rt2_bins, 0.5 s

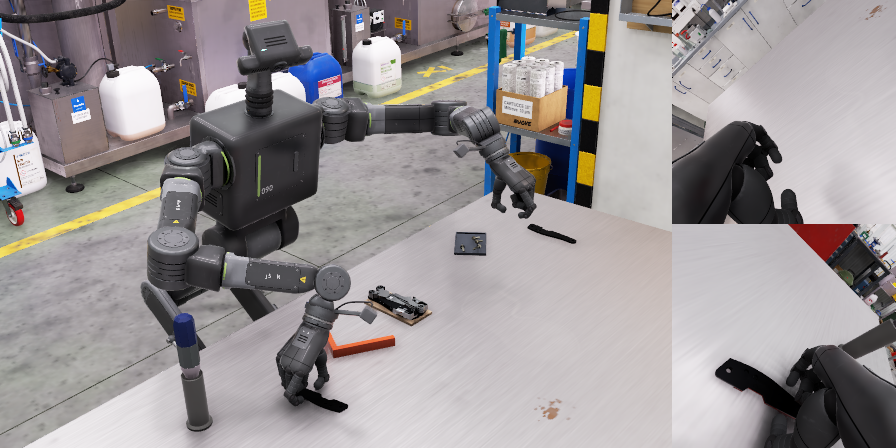R 552 -352 -1, 0 0 -100, 9 -100 0, 21, tips 17 22 106, 17 72 108, 6 44 74, -10 40 66, -21 39 59. L 563 305 133, 0 0 -100, -100 1 0, 20, tips 17 -23 106, 17 -71 108, 7 -44 74, -10 -40 66, -21 -39 59. Base. Camera 1511 -1185 973, -65 63 -44, 71 70 -5

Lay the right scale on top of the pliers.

0 128 128 127 128 128 128 218 129 132 128 129 124 128 128 128 128 128 128 128 128 128 128 128 128 128 128 128 128 202 128 128 128 128 128 128 128 128 128 128 128 128 128 128 128 128 128 128
